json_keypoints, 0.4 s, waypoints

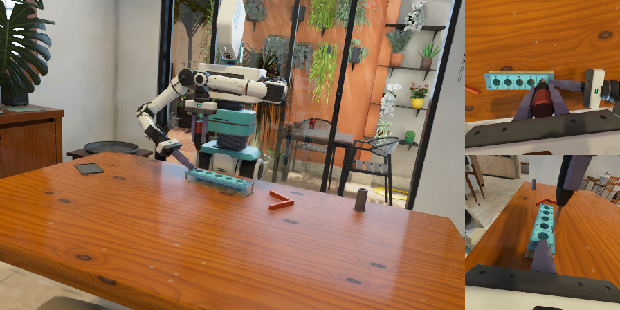R 356 -40 61, 8 87 -48, 100 -9 1, 0. L 385 3 199, -1 0 -100, 3 -100 0, 34. Base. Camera 1725 634 500, -92 -32 -23, -35 93 10
{"right": {"points": [345.9, -145.0, 118.9, 345.8, -39.4, 61.1, 365.7, -41.2, 61.2]}, "left": {"points": [386.3, 2.9, 319.3, 385.7, -23.7, 199.2, 384.3, 30.4, 199.4]}, "base": [0.0, 0.0, 0.000]}

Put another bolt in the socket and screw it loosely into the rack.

{"right": {"points": [345.5, -145.2, 116.2, 345.1, -40.2, 57.2, 365.0, -42.0, 57.3]}, "left": {"points": [387.8, 3.1, 310.0, 386.7, -6.6, 190.0, 386.2, 13.4, 190.1]}}
